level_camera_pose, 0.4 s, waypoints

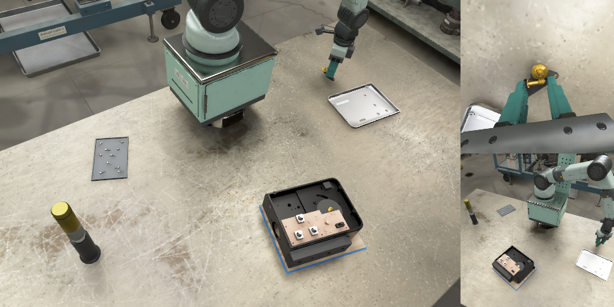R 434 794 1003, 1 100 0, 39 0 92, 32. Camera 829, 6 80 60, 100 -8 0
R608698501501600500539500592032

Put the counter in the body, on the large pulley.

R609692489503599489513510599022
